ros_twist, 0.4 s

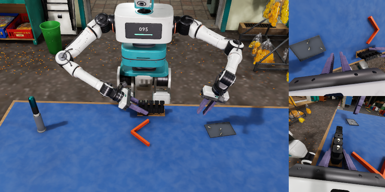R 374 25 27, -2 84 -55, 100 2 0, 41. L 469 325 113, -12 -31 -94, 4 -95 31, 24. Base. Camera 1529 54 1082, -77 -2 -64, -4 100 1

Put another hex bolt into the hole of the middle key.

right_twist: {linear: {x: 0.000, y: 0.000, z: 0.000}, angular: {x: 0.00, y: 0.00, z: 0.00}}
right_gripper: {position: 0.001}
left_twist: {linear: {x: 0.034, y: 0.120, z: -0.159}, angular: {x: 0.66, y: -0.02, z: 1.27}}
left_gripper: {position: 0.024}
cmd_vel: {linear: {x: 0.000, y: 0.000}, angular: {z: 0.000}}
